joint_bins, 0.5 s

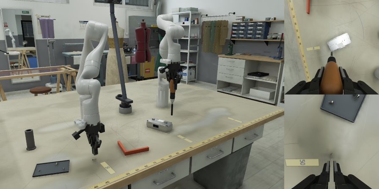R joints -5 41 22 102 -24 43 -49, 498 -479 56, 0 4 -100, -100 1 0, 8. L joints 43 23 14 81 -6 77 -111, 449 66 288, 0 0 -100, -99 14 0, 36. Camera 1424 -866 599, -78 56 -27, 58 81 0

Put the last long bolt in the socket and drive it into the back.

126 133 124 131 125 120 133 27 128 128 128 128 128 128 128 59
